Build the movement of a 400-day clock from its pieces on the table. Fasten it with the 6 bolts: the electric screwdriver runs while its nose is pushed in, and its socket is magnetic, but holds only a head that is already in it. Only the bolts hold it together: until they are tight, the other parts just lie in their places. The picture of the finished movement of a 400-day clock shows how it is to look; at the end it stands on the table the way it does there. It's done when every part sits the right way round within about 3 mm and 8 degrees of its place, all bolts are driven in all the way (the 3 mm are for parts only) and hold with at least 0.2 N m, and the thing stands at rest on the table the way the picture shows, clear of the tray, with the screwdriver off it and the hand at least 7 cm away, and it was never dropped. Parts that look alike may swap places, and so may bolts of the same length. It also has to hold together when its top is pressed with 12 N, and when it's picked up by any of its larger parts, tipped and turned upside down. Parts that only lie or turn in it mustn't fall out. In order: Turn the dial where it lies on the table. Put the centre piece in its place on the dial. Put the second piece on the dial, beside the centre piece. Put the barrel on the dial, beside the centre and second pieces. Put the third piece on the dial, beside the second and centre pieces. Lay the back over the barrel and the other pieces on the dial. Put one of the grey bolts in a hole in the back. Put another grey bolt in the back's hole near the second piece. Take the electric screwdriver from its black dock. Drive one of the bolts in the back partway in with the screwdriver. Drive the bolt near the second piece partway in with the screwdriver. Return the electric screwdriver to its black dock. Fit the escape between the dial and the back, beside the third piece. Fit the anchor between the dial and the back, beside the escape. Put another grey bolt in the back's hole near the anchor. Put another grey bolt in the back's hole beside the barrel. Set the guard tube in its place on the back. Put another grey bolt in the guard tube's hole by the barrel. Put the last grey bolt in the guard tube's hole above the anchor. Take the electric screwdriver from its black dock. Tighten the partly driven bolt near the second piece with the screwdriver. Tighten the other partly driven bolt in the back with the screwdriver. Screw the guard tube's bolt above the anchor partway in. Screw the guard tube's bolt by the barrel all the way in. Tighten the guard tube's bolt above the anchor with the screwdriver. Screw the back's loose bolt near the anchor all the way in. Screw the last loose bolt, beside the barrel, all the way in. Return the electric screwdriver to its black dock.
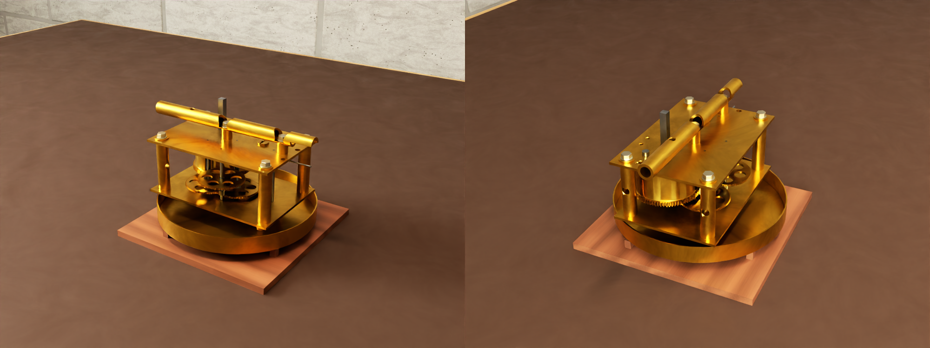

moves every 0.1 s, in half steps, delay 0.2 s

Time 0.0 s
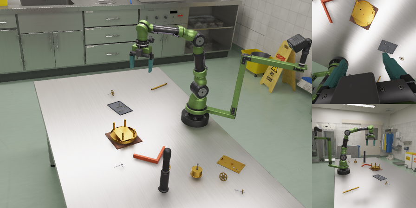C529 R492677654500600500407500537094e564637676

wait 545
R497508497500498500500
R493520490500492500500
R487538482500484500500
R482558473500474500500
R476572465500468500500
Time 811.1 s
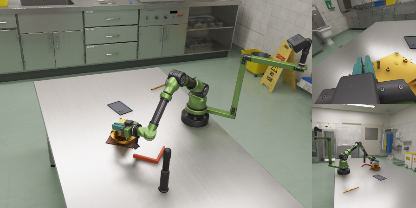C529 R460741612418521553554499584008e538673627

hold
R500502500
hold
hold
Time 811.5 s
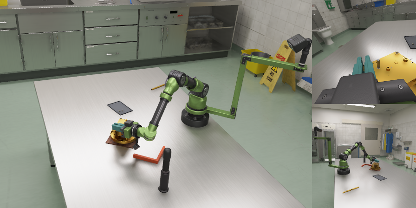C529 R460741612418521553554499584008e538673627

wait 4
Re540502472
hold
hold
R500502500
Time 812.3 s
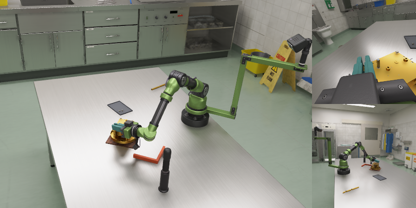C529 R460742613418521553554498584008e541674625

R500504500
hold
hold
hold
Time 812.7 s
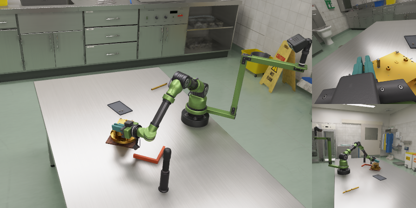C529 R460742612418521553554499584008e542674623

R500502500
hold
hold
hold
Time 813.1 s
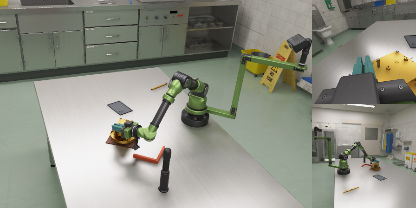C529 R460742613418521553554499584008e542674623

hold
Re518504487
hold
hold
R500500500500500500508
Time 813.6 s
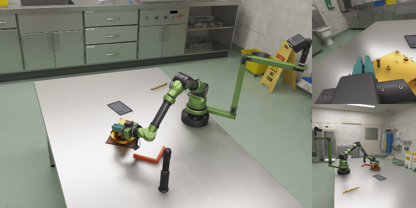C529 R460742612418521553554499584008e544675622

hold
hold
hold
hold
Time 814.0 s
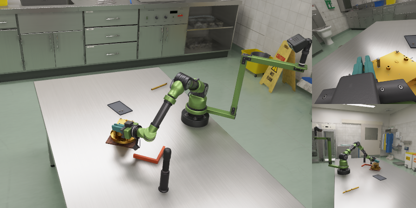C529 R460742612418521553554499584012e545675622

hold
hold
hold
hold
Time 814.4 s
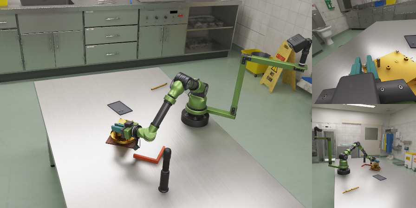C529 R460742612418521553554499584016e545675622

hold
hold
hold
hold
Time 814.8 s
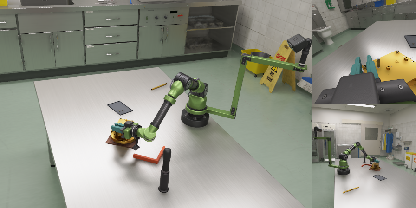C529 R460742612418521553554499584016e545675622

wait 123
R503492497
R506482494
R507472496
R508466500501502499500
R508466520507504493500
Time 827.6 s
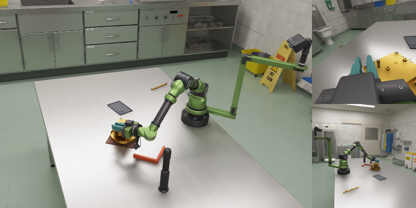C529 R461740612418521553554499584016e545674622

R506470548514508483500
R500476576521510473500
R498482592526512466500
R497490602526514463500
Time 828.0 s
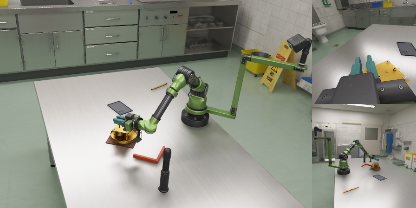C529 R462733619422524558557487581016e547668626

R497496605526514463500
R500498605524512462500
R504496603520510460500e483474545
R508496602517510460500
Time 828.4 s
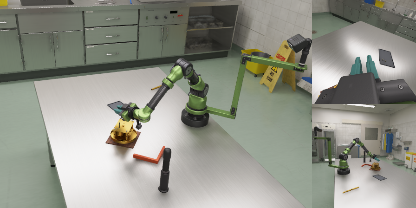C529 R461731641436531570556457570016e545661634

R512500598516510459506
R515504598516510459500
R517504602514508458500
R519504602511508458500
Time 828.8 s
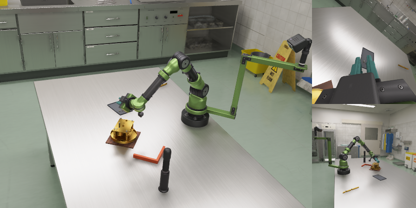C529 R463730663452538579544432559016e542656643

R522506599510506456500
R524506598507506456500
R525504596504506456500
R529506595502504456500e489490545
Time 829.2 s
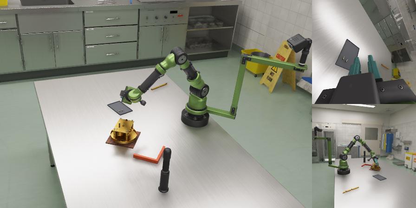C529 R468732685470544584521417551022e539653651

R531506593500504458500
R534510593497504458500
R536512593496504456500
R538514592494502458500
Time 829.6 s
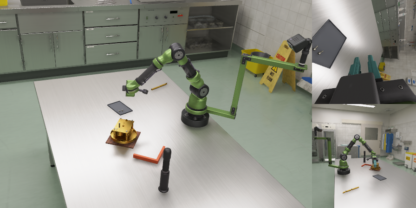C529 R474733706488550586495414550022e537651660

R539518588492502458500
R542518588490502456500
R539518588489500458500e477512525
R541518586485500459500e476516513
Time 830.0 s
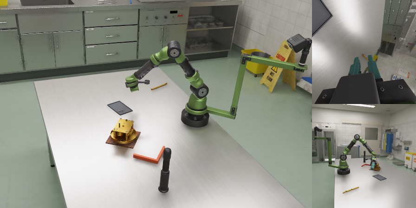C529 R483737726508555583469422555022e534651667

R546518584483500460500e472520508
R551520582482498462500e469524511
R554522579479498462500e466528517
R554522577477498463500e465532524
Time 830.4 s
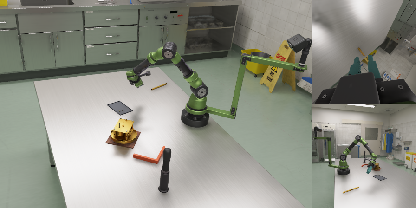C529 R492741745525559576447442562022e528654671

R554522577475498463500e463536531
R555526575473498465500e460542537
R555532572472498466500e452558528
R551540562472496472500e443578511
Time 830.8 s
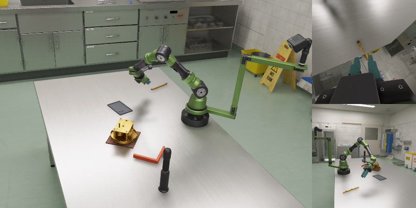C529 R504746762542563565435471570022e520661677

R544548550476496476500e442594501
R528546531486496486500e456582498
R510540513e475554497
R500526503
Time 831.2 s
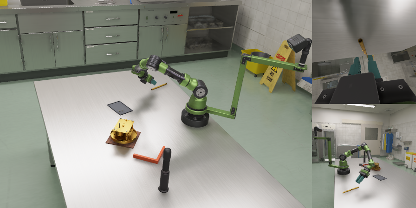C529 R514755775554564555430498571022e509677681

R500512500500500500500
R501502499
hold
hold
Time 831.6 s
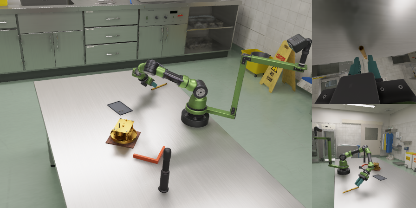C529 R515760776554564554430499571022e505685680

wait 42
R503504503e496510499
R508508509e493520499
R511512514e489528500
R517516517e489534500
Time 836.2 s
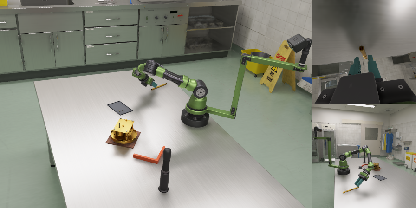C529 R516760776554564554430499571022e505685680

R517516517e489534500
R516514513e492530500
R510510510e493524501
R507508507
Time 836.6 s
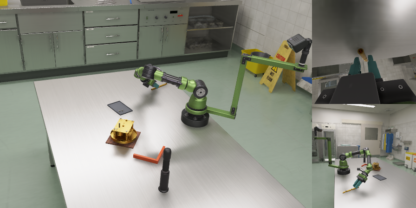C529 R519763780554564554430499571022e503692680

R504506504e497512500
hold
hold
hold
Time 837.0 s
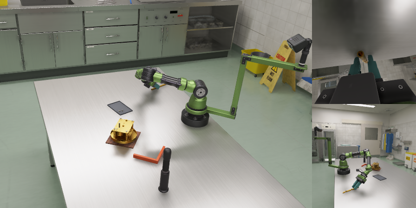C529 R520765781554564554430499571022e502696680

hold
hold
hold
hold
hold
hold
R500502500
hold
R500502500
R500502500
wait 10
R500504500500500500478
hold
hold
hold
hold
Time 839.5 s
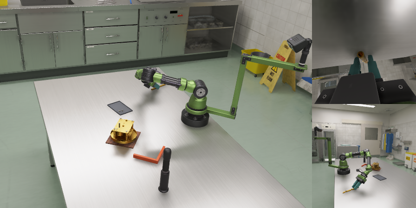C529 R520765781555564554430500571022e502696680

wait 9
R499498501
R500490503e500500497
R500478503e500502492
R500470500e501500490
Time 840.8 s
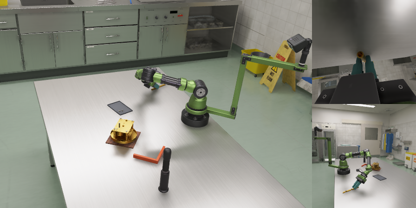C529 R520765781554564554430500571012e502696680

R499474499
hold
R500496500
hold
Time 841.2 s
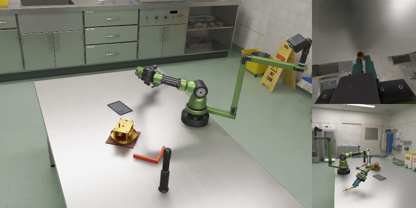C529 R520760781554564554430499571011e502696678

hold
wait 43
R497500489497500500500
R493500473496500499500
R487500450494498497500
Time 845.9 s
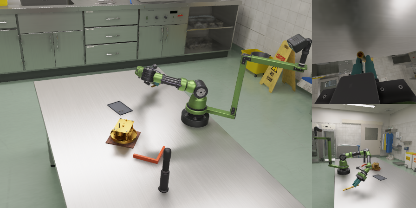C529 R520759781554564554430500571011e502695678

R483500429493498496500
R479498414493496496500e513490428
R478496407492494494500
R479496405493490493500
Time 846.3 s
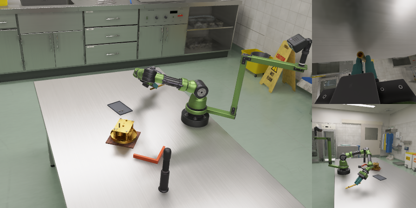C529 R517759768555566552429504570011e503693671

R480500404494488491500
R483502404496486493500e534492418
R486502404496484493500
R489500404497480494500
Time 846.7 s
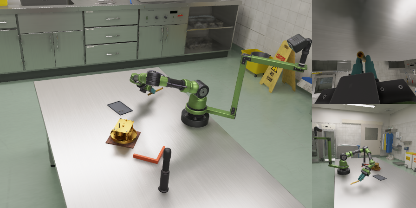C529 R513759747554565554423511563011e508690654

R490498408499478496500e558490420
R489498409500474494500
R486498412501472496500
R489498412501468499500
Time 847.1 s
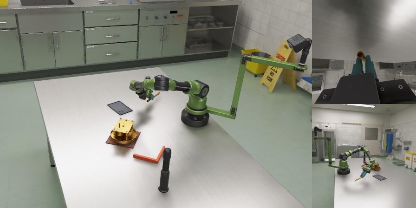C529 R510759727547564561415515550011e519687636

R492498409501464501500e592488434
R492500407501462504500
R489502407503460506500
R492500409501458507500e612492456
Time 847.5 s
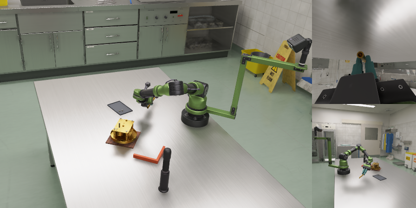C529 R508758707529563572405514526011e537685620

R495496412500456511500
R496498414499456516500
R496502417497458514500
R497512443499472510500
